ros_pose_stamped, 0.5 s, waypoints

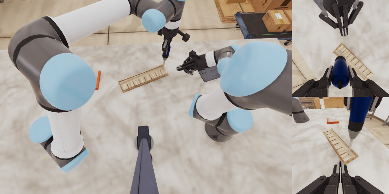R 401 -237 115, 14 80 -59, 98 -17 0, 2. L 457 -146 226, 0 0 -100, -91 42 0, 36. Camera -100 -3 841, 41 -2 -91, -6 -100 0
right_pose: {position: {x: 0.4005, y: -0.2367, z: 0.1155}, orientation: {x: -0.683, y: -0.573, z: -0.347, w: 0.292}}
right_gripper: {position: 0.0018}
left_pose: {position: {x: 0.4570, y: -0.1457, z: 0.2257}, orientation: {x: -0.538, y: 0.843, z: 0.002, w: 0.001}}
left_gripper: {position: 0.0363}

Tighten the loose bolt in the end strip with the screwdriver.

right_gripper: {position: 0.0000}
left_pose: {position: {x: 0.4582, y: -0.1487, z: 0.2179}, orientation: {x: -0.539, y: 0.843, z: 0.002, w: 0.001}}
left_gripper: {position: 0.0265}
